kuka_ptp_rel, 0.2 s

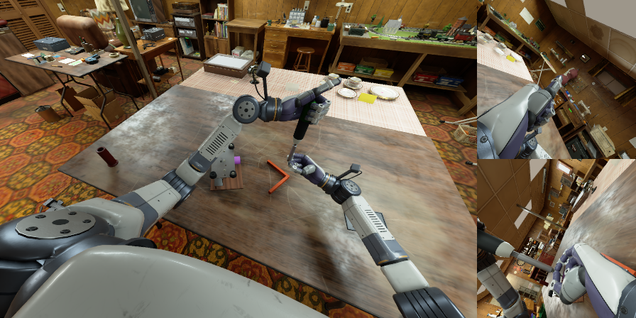R joints 31 24 -43 75 141 -50 -1, 542 9 188, -41 89 21, 90 43 -7, 0, tips 18 41 106, 19 54 108, 7 45 62, -10 43 56, -22 42 51. L joints 40 16 -27 108 78 -50 60, 526 -63 417, -29 -95 -5, -95 30 -4, 0, tips 65 -95 79, 22 -35 62, 5 -31 63, -11 -29 62, -28 -40 72. Torso joints 704. Base. Head 22 49. Camera 121 29 652, 60 24 -76, 37 -93 0

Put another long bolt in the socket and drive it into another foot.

R: PTP_REL {A1 4.06, A2 -1.92, A3 -1.46, A4 -6.74, A5 0.35, A6 -9.21, A7 0.26}
L: PTP_REL {A1 0.98, A2 -0.12, A3 0.27, A4 -2.22, A5 5.84, A6 -2.42, A7 -4.67}
